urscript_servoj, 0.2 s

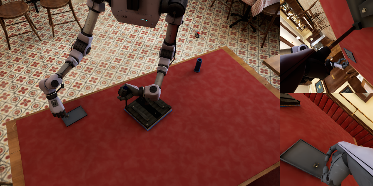R joints 21 17 65 48 -68 -63, 542 -338 41, 1 -1 -100, 67 75 0, 5, tips 16 32 108, 22 61 109, 5 44 74, -11 40 66, -27 37 60. L joints -8 -4 82 -96 75 -18, 412 -11 179, 77 -64 -4, 64 76 10, 0, tips 34 -64 103, 21 -39 66, 5 -38 67, -11 -33 62, -26 -31 59. Torso joints 546. Base. Camera 1147 357 1205, -61 -19 -77, -29 96 0
servoj([0.3721, 0.3001, 1.1330, 0.8417, -1.1815, -1.1012]) # right
rq_move(242) # right
set_thumb([0.016, 0.032, 0.108]) # right
set_index([0.022, 0.061, 0.109]) # right
set_middle([0.005, 0.044, 0.074]) # right
set_ring([-0.011, 0.040, 0.066]) # right
set_little([-0.027, 0.037, 0.060]) # right
servoj([-0.1376, -0.0686, 1.4397, -1.6814, 1.3155, -0.3087]) # left
rq_move(255) # left
set_thumb([0.034, -0.064, 0.103]) # left
set_index([0.021, -0.039, 0.066]) # left
set_middle([0.005, -0.038, 0.067]) # left
set_ring([-0.011, -0.033, 0.062]) # left
set_little([-0.026, -0.031, 0.059]) # left
set_torso([0.546])
set_base([0.000, 0.000, 0.0000])

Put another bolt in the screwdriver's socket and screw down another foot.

servoj([0.3698, 0.3003, 1.1365, 0.8420, -1.1822, -1.0997]) # right
rq_move(241) # right
set_ring([-0.011, 0.040, 0.065]) # right
set_little([-0.027, 0.037, 0.059]) # right
servoj([-0.1396, -0.0666, 1.4271, -1.6734, 1.3176, -0.3345]) # left
set_thumb([0.035, -0.065, 0.102]) # left
set_index([0.019, -0.045, 0.059]) # left
set_middle([0.008, -0.046, 0.056]) # left
set_ring([-0.009, -0.041, 0.055]) # left
set_little([-0.026, -0.041, 0.048]) # left
